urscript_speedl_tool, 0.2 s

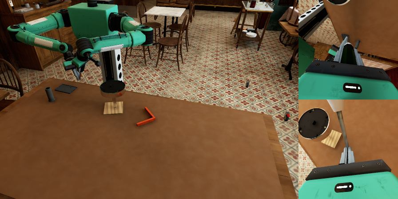R -463 643 1128, 39 78 -49, -79 0 -62, 2. L -402 528 1048, -38 79 48, -53 24 -81, 33. Base. Camera 864, 0 59 81, 100 0 0

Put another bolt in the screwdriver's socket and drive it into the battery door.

speedl(in_tool([-0.001, 0.000, 0.007, 0.00, 0.00, 0.00]), a=5) # right
rq_move(217) # right
speedl(in_tool([0.000, 0.000, 0.000, 0.00, 0.00, 0.00]), a=5) # left
rq_move(254) # left
set_base([0.000, 0.000, 0.00])
